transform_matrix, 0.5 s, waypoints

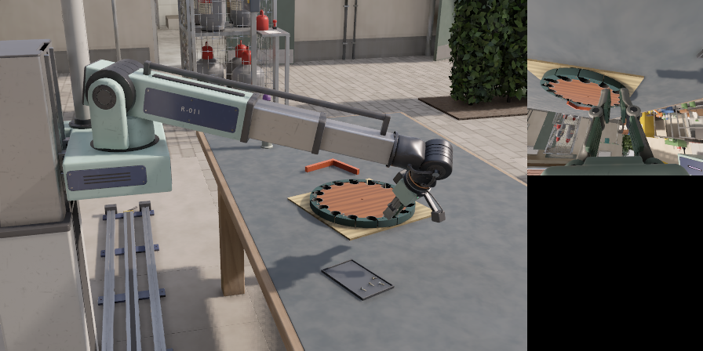R 698 -137 100, -14 58 -81, -90 -41 -14, 13. Base. Camera 83 -1375 728, 21 91 -37, 97 -22 -1
matrix: 0.404 -0.904 -0.137 0.698 -0.709 -0.405 0.577 -0.137 -0.577 -0.136 -0.805 0.100; gripper: 0.013
base: 0.000 0.000 0.000

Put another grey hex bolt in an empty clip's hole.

matrix: 0.606 -0.795 -0.012 0.580 -0.794 -0.605 0.059 -0.284 -0.054 -0.026 -0.998 0.059
